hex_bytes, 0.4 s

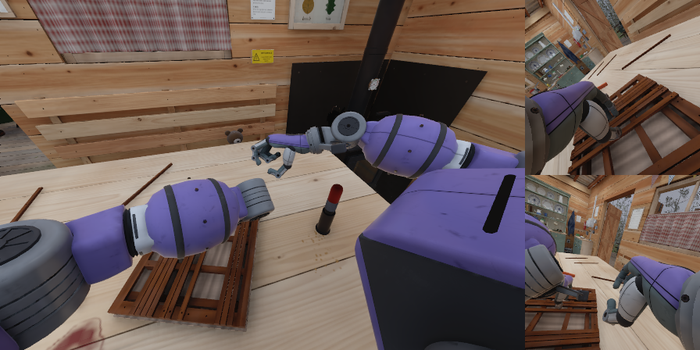R 0 280 373, -54 83 -16, -79 -43 44, 12, tips 17 28 106, 18 66 107, 6 44 74, -10 40 66. L -157 423 271, -21 98 0, 97 21 -16, 22, tips 15 -28 124, 23 -65 125, 7 -66 125, -10 -40 66. Base. Head -37 39. Camera 512, 0 62 78, 100 0 0

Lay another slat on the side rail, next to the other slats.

800800800800800800DE78008008008008008008008008008008008007DB7AE6D17E480C81DC44800800800800800800800800800800800800800800800800800
